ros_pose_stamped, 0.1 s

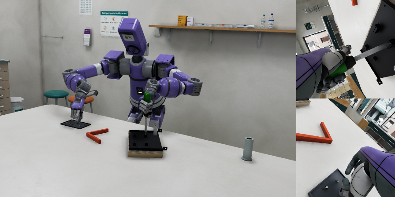R 609 -155 792, 11 2 -99, 97 20 11, 3, tips 17 34 107, 18 60 108, 6 43 74, -10 40 66. L 694 310 927, 59 73 -35, -75 65 9, 0, tips 64 -96 79, 21 -31 72, 5 -29 61, -11 -26 58. Base. Camera 2004 725 1324, -92 -31 -23, -33 94 4
right_pose: {position: {x: 0.6087, y: -0.1551, z: 0.7923}, orientation: {x: 0.629, y: 0.775, z: 0.042, w: 0.035}}
right_gripper: {position: 0.0029}
right_thumb: {thumb_x: 0.0172, thumb_y: 0.0339, thumb_z: 0.1065}
right_index: {index_x: 0.0180, index_y: 0.0605, index_z: 0.1079}
right_middle: {middle_x: 0.0063, middle_y: 0.0432, middle_z: 0.0744}
right_ring: {ring_x: -0.0101, ring_y: 0.0401, ring_z: 0.0663}
left_pose: {position: {x: 0.6936, y: 0.3099, z: 0.9271}, orientation: {x: -0.317, y: 0.758, z: 0.270, w: 0.502}}
left_gripper: {position: 0.0000}
left_thumb: {thumb_x: 0.0638, thumb_y: -0.0963, thumb_z: 0.0788}
left_index: {index_x: 0.0207, index_y: -0.0309, index_z: 0.0723}
left_middle: {middle_x: 0.0048, middle_y: -0.0285, middle_z: 0.0612}
left_ring: {ring_x: -0.0107, ring_y: -0.0255, ring_z: 0.0575}
base: {forward: 0.0000, left: 0.0000, turn_left: 0.000}

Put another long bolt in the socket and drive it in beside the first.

right_gripper: {position: 0.0028}
right_thumb: {thumb_x: 0.0172, thumb_y: 0.0337, thumb_z: 0.1066}
right_index: {index_x: 0.0179, index_y: 0.0606, index_z: 0.1080}
right_middle: {middle_x: 0.0063, middle_y: 0.0433, middle_z: 0.0746}
right_ring: {ring_x: -0.0100, ring_y: 0.0401, ring_z: 0.0664}
left_pose: {position: {x: 0.6935, y: 0.3098, z: 0.9268}, orientation: {x: -0.317, y: 0.759, z: 0.270, w: 0.501}}
left_thumb: {thumb_x: 0.0647, thumb_y: -0.0955, thumb_z: 0.0798}
left_index: {index_x: 0.0211, index_y: -0.0314, index_z: 0.0671}
left_middle: {middle_x: 0.0051, middle_y: -0.0316, middle_z: 0.0587}
left_ring: {ring_x: -0.0115, ring_y: -0.0296, ring_z: 0.0530}
